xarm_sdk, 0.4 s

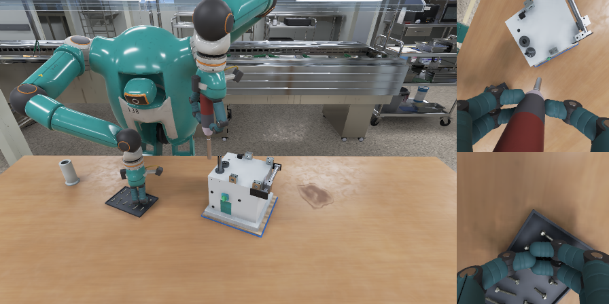R 415 28 2, 0 0 -100, 98 21 0, 0, tips 0 -6 128, 12 5 129, -12 5 130. L 508 273 331, -13 -8 -99, 83 54 -16, 21, tips 0 20 129, 12 -17 130, -12 -20 130. Base. Camera 1057 323 607, -84 0 -54, 0 100 0
right.set_servo_cartesian([415.1, 28.5, 1.6, 179.9, 0.0, 101.8])
right.set_gripper_position(0)
right.move_thumb(0.0, -5.8, 128.3)
right.move_index(11.5, 4.9, 129.4)
right.move_middle(-11.5, 4.8, 129.8)
left.set_servo_cartesian([508.3, 273.5, 331.2, -171.0, -0.4, 123.1])
left.set_gripper_position(143)
left.move_thumb(0.0, 19.7, 128.5)
left.move_index(11.5, -17.1, 130.2)
left.move_middle(-11.5, -20.2, 129.6)
base.move(0.0, 0.0, 0.0)

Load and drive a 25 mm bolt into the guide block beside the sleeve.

right.set_servo_cartesian([415.2, 28.5, 7.6, 179.8, 0.0, 101.8])
right.move_thumb(0.0, -5.1, 128.0)
right.move_index(11.5, 4.4, 129.1)
right.move_middle(-11.5, 4.6, 129.2)
left.set_servo_cartesian([508.3, 273.5, 332.0, -171.0, -0.3, 123.1])
left.set_gripper_position(45)
left.move_thumb(0.0, 7.7, 121.4)
left.move_index(11.5, -4.7, 123.9)
left.move_middle(-11.5, -11.3, 126.3)
base.move(0.0, 0.2, 0.0)
